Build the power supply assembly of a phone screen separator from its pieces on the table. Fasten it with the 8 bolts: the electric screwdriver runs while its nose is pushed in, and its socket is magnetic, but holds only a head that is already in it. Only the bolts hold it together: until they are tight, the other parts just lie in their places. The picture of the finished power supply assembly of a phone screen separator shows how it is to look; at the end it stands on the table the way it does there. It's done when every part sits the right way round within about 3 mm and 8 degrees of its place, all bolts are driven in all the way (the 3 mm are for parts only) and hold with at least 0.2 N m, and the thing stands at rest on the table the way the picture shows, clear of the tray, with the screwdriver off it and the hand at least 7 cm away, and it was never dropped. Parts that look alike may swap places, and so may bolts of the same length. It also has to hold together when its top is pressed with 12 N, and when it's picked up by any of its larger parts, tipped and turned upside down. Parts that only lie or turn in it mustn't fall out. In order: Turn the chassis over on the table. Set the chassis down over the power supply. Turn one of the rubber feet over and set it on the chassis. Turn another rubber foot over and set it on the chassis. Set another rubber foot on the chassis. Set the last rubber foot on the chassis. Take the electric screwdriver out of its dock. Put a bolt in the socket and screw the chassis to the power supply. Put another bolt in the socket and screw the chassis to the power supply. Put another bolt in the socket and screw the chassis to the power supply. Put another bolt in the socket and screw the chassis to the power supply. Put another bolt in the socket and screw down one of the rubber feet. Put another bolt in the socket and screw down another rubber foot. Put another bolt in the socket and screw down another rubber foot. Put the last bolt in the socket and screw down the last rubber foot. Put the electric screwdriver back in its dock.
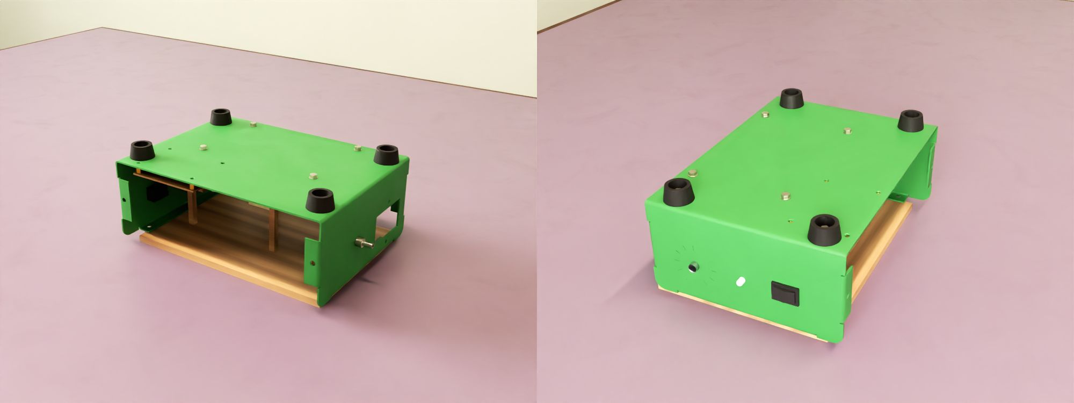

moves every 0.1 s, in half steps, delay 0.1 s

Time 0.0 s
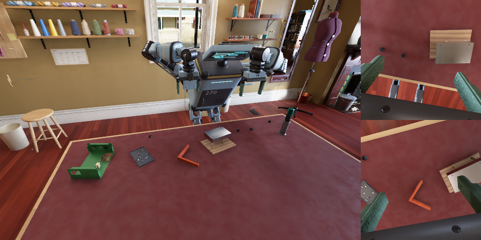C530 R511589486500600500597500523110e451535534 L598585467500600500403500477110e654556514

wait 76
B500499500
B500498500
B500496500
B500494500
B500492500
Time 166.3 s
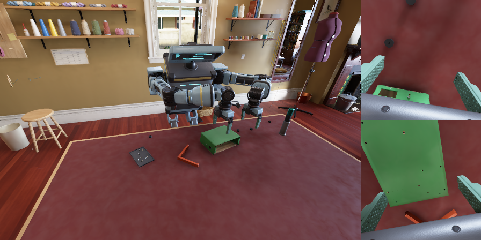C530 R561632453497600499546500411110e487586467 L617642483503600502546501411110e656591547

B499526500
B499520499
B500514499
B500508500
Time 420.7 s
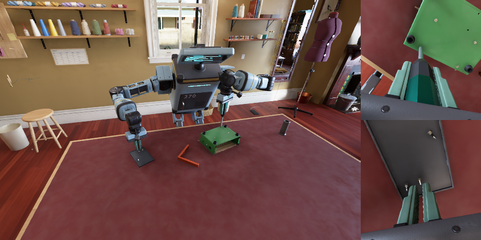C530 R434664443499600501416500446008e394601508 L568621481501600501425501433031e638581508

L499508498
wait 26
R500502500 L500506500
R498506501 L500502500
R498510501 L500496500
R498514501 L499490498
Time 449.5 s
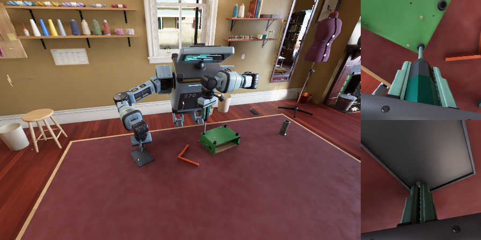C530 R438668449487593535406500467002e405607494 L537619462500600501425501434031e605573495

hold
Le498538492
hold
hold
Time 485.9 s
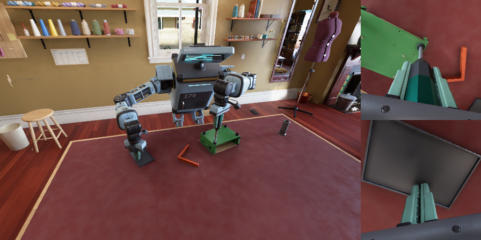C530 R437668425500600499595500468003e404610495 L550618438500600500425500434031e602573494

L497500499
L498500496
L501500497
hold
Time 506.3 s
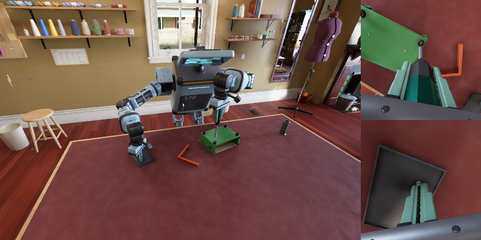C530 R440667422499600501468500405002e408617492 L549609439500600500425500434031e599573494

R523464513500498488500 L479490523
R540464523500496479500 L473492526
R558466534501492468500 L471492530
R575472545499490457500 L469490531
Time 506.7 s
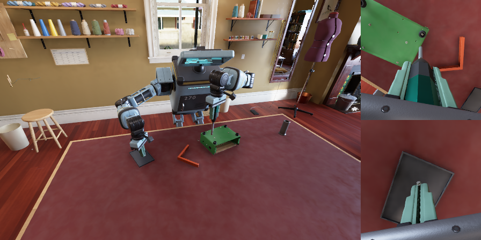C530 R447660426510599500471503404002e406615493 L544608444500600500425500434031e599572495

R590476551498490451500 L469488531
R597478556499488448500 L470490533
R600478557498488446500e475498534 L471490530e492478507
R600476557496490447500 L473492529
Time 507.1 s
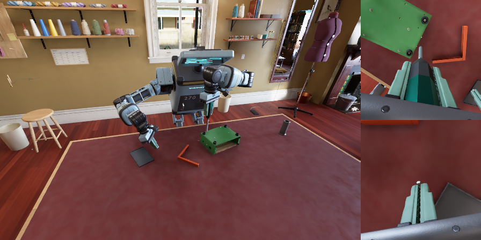C530 R470654439549587502483511402002e400615502 L536606451500600500425500434031e597569495

R596472554494492448500 L473492529e489480506
R592472552493492447500 L471492530
R592474555493492447500 L469492531
R593474556491492446500 L469492531
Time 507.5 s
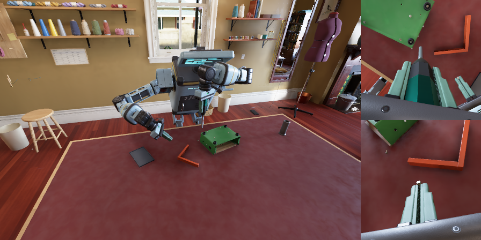C530 R488649449575566502493511401002e397616507 L531605457500600500425500434031e595566496

R594474555491494446500 L471492530
R593472556492494448500 L473490529
R584472552491496450500 L473492529
R571474546492498456500 L473492526
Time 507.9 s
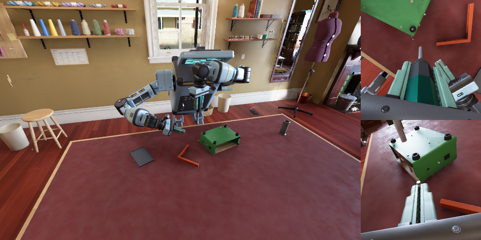C530 R508643462595532503502505400002e398625511 L524603464500600500425500434031e592565497

R556480535492498465500 L479494521
R539486524494500476500 L485494515
R524492514497500486500 L491496509
R511498508
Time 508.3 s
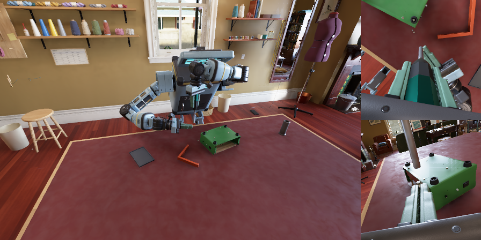C530 R519639469599510503503500400002e403638515 L520602468500600500425500434031e590564497

hold
hold
hold
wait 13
L498502501
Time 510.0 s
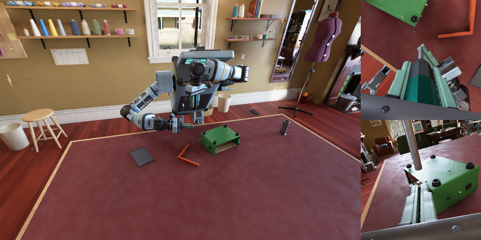C530 R520639469600509503503500400002e404639515 L520602468500600500425500434031e590564497

L496508502
L494516506500494500500
L495520507500486500500
L497516506500470500500
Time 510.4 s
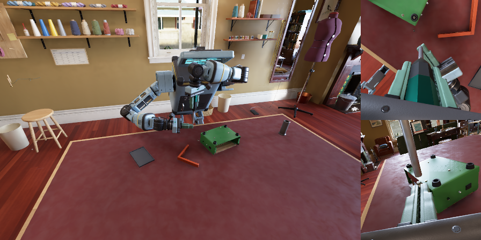C530 R520639469600509503503500400002e404639515 L519606469500600500428500430031e590565497

L499510503500452500500
L500506500500434500500
L500504500500424500500
L498504501500418500500
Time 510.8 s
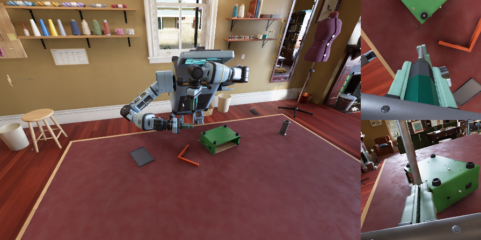C530 R520640469600509503503500400002e404639515 L519607469500600500460500408031e590564497

R500496500 L498502501500414500500
L500502500500412500500e499480507
L500504500500412500500
R500498500 L500504500502414499500
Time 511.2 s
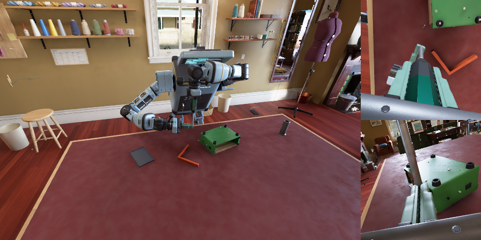C530 R520639469600509503503500400002e404639515 L519608469500600500533500406031e590560499

L500504500500418500500
L500502500500432500500
L500500500500450500500
L500500500500472500500
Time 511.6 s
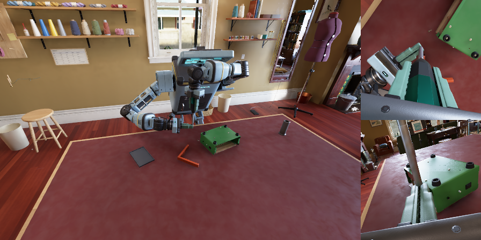C530 R520639469600509503503500400002e404639515 L519608469500600500575500434031e589557500

L498498501
L498498501500498500500
hold
L500500500
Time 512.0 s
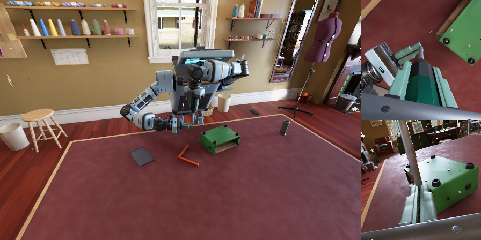C530 R519639469600509503503500400002e404639515 L519608469500600500578500438031e589557500

hold
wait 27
R500500500500500500515
R500500500500500500510
hold
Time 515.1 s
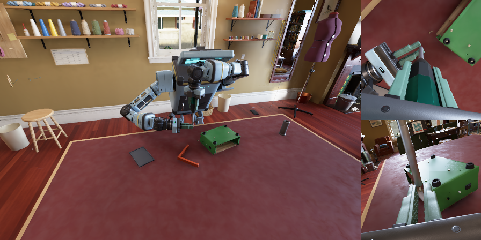C530 R520639469600509503503500400015e404639515 L518608469500600500578500438031e589557500

hold
hold
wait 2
R498500501
R496500502 L500496500
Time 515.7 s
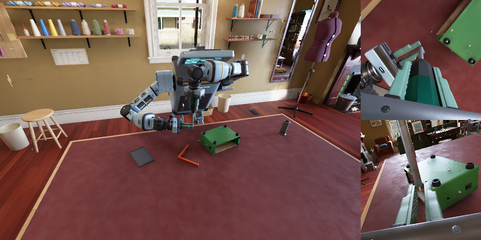C530 R519639469600509503503500400012e404639515 L519608469500600500578500438031e589557500

R489502501 L500492500
R481504499500500504500 L500488500
R481512499500500516500 L509486500500506500500e506490506
R488522500498498529503 L520486498500512500500
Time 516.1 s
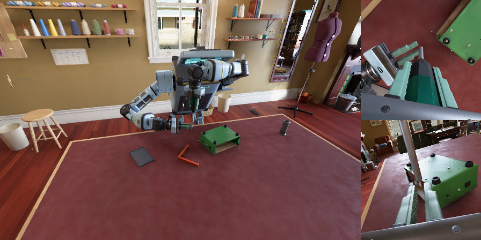C530 R517640469599510503503500400012e403638516 L519607469500600500578500438031e589557500

R501536502496496543500 L539490492500526500500
R512546500496496555497 L558494489500540500500
R521554500497496561500 L578500484500552500500
R523556501496496564500 L593504486500562500500
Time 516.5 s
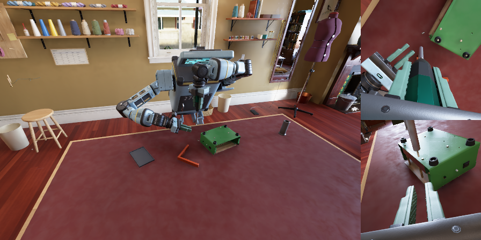C530 R517647469592540505506499400012e401628508 L527605468500600500565500424031e596557500

R522554499496496559500 L600508483500568500500
R521548497497498548500 L604510482502570499500
R518542499499498530500 L604508482502572499500e579524516
R513532499500500516503 L601508481500572500500
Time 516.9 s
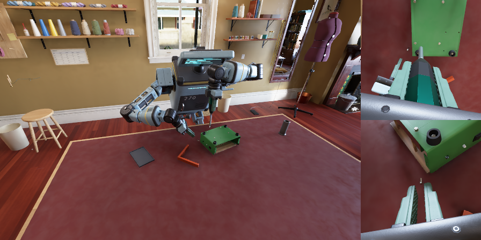C530 R523660469565576506509499400012e416631491 L551607463500600501513501401031e619564503

R508522502 L600508482500570500500
R504514503501500502497 L600510483502572499500
R503506501 L596510484500570500500
L593514486500566500500
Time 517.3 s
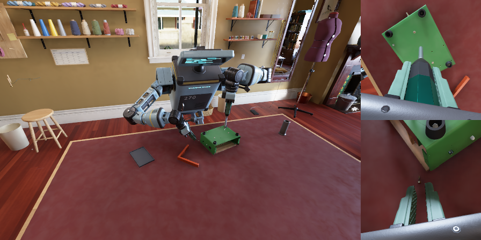C530 R524664469561579506509500400012e418632491 L571609460500600501466501406031e630569506

L579514491500558500500e544516526
L561514491500544500500
L540510494499528498500
R499498498499500498503 L519508497499514498500
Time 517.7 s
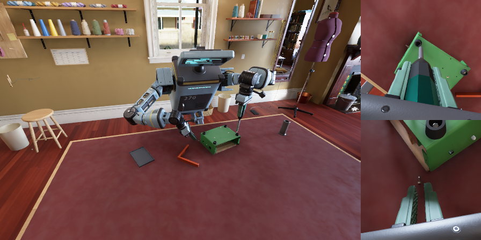C530 R524665469561579506509500400012e418633490 L589613457500600501428500430031e641574512

L505504497500506500500
R498500501500500500497
L500498500
hold
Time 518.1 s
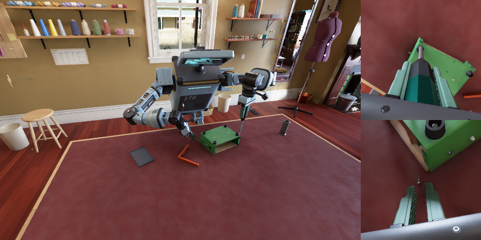C530 R524664469562578506509500400011e418633491 L591614457500600501425500434031e642575512

hold
hold
hold
hold
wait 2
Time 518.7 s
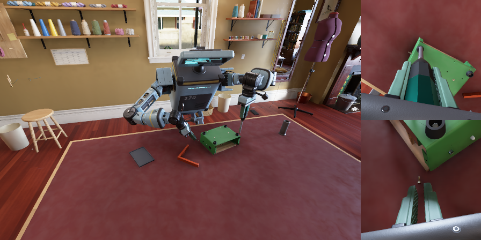C530 R524664469562578506509500400011e418632491 L591614457500600501425500433031e642575512

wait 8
L498500501
L497500504
L494500506
L492500507
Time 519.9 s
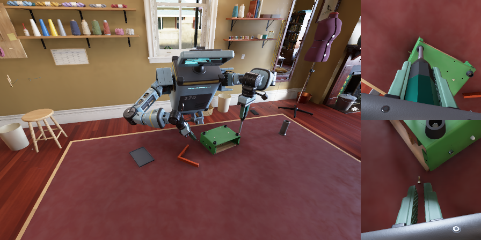C530 R524665469562578506509500400011e418632491 L591614457500600501425501433031e642575512

L490500508
L492502507
L496504505
L499506503
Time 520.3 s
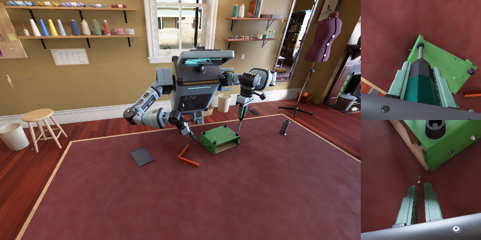C530 R524664469562578506509500400011e418632491 L589615458500600501425501433031e642575512

L501506502
L500504500
L500504500
hold
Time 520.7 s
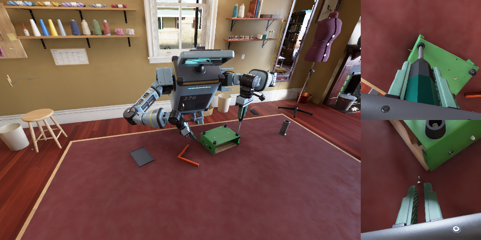C530 R524664469562578506509500400011e418632491 L589616459500600501425501433031e642576512

L500502500
hold
L500500500
hold
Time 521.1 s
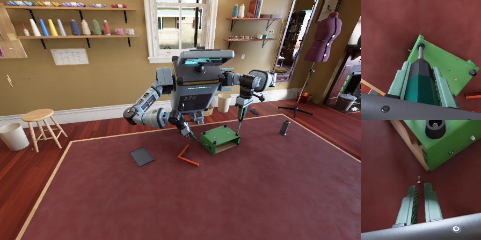C530 R524664469562578506509500400011e418632491 L589617459500600501425500433031e642576512

hold
hold
hold
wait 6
L498500501
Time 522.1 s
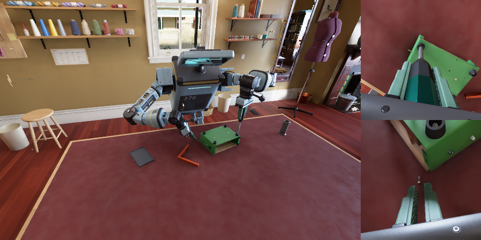C530 R524664469562578506509500400011e418632491 L589617459500600501425500433031e642576512

L499502503
hold
L500502500
L500502500
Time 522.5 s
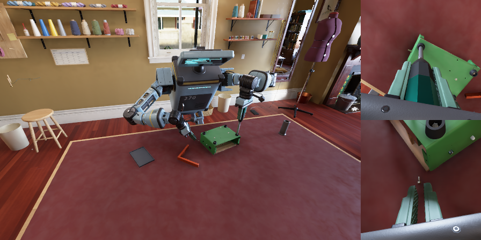C530 R524664469562578506509500400011e418632491 L589618459500600501425500433031e642577512

L500504500
hold
L500502500
L500498500
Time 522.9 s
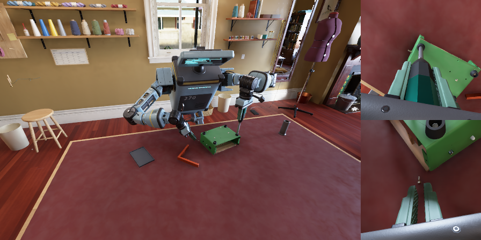C530 R524664469562578506509500400011e418632491 L589619459500600501425501433031e642577512

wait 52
L500504500
L500510500
L500514500
L500512500
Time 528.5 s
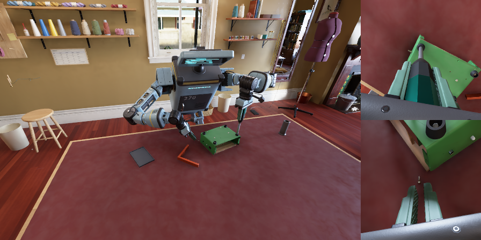C530 R524664469562578506509500400011e418632491 L589619459500600500425501433031e643577512

hold
hold
hold
hold
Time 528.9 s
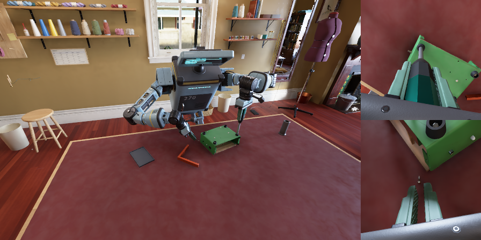C530 R524664469562578506509500400011e418632491 L589619459500600500425501433031e643577512

hold
L500510500
hold
hold
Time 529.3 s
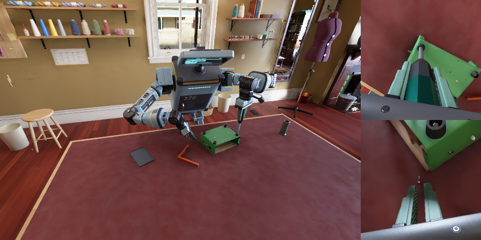C530 R524664469562578506509500400011e418633491 L589620459500600500425501433031e643577512

L500508500
hold
Le499546489
Re500500500
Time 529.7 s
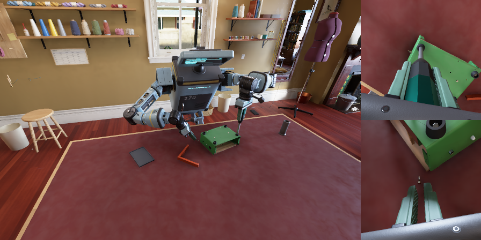C530 R524664469562578506509500400011e418633491 L589619459500600500425500433031e643578512

Le501518497
Re499492503
L500510500
L500508500
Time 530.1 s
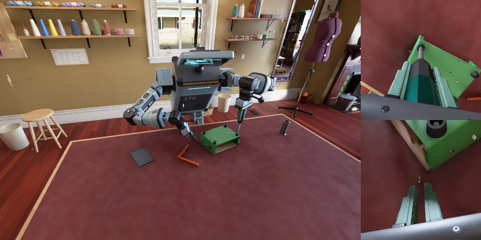C530 R524664469562578506509500400011e418633491 L589619459500600500425500433031e643582511

hold
L500508500
hold
hold
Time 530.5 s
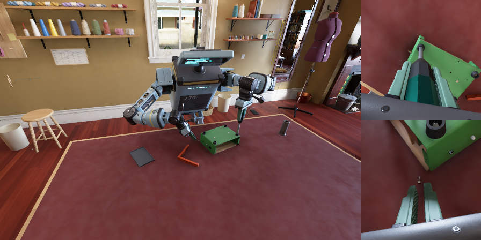C530 R524664469562578506509500400011e418632491 L589620459500600500425500433031e643582511

hold
hold
hold
L500508500
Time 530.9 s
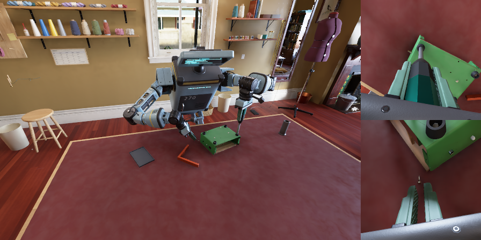C530 R524664469562578506509500400011e418632491 L589620459500600500425500433031e643582511

hold
hold
L500508500
hold
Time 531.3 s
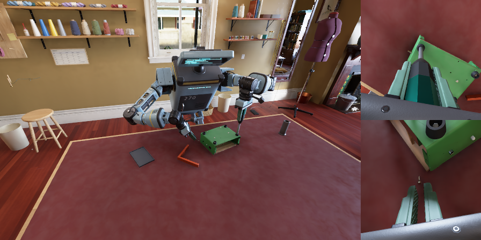C530 R524664469562578506509500400011e418632491 L589620459500600500425500433031e643582511

L500510500
hold
L500508500
hold
